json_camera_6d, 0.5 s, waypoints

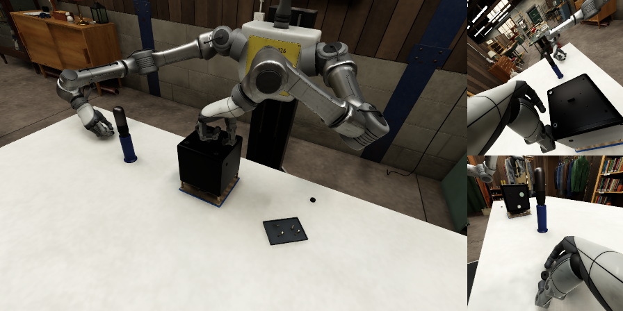R -528 -104 1026, 48 54 69, 33 62 -71, 15, tips 16 29 122, 18 73 123, 7 47 80, -11 43 71. L -46 -35 634, -7 78 62, 98 17 -10, 15, tips 16 -29 122, 18 -73 124, 7 -47 80, -11 -43 71. Base. Camera 599, 7 -78 -62
{"right": {"position": [-0.528, -0.104, 1.026], "rotation": [0.812, -0.573, -0.113, 0.335, 0.615, -0.714], "gripper": 0.015, "thumb": [0.016, 0.029, 0.122], "index": [0.018, 0.073, 0.123], "middle": [0.007, 0.047, 0.080], "ring": [-0.011, 0.043, 0.071]}, "left": {"position": [-0.046, -0.035, 0.634], "rotation": [0.186, -0.601, 0.777, 0.980, 0.170, -0.103], "gripper": 0.015, "thumb": [0.016, -0.029, 0.122], "index": [0.018, -0.073, 0.124], "middle": [0.007, -0.047, 0.080], "ring": [-0.011, -0.043, 0.071]}, "base": [0.000, 0.000, 0.000]}

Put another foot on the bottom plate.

{"right": {"position": [-0.528, -0.100, 1.029], "rotation": [0.812, -0.572, -0.114, 0.333, 0.614, -0.715], "gripper": 0.009, "thumb": [0.017, 0.033, 0.122], "index": [0.018, 0.069, 0.123], "middle": [0.007, 0.047, 0.081], "ring": [-0.011, 0.043, 0.071]}, "left": {"position": [-0.046, -0.035, 0.634], "rotation": [0.186, -0.601, 0.778, 0.980, 0.169, -0.103], "gripper": 0.015, "thumb": [0.016, -0.029, 0.122], "index": [0.018, -0.073, 0.124], "middle": [0.007, -0.047, 0.080], "ring": [-0.011, -0.043, 0.071]}, "base": [0.000, 0.000, 0.000]}
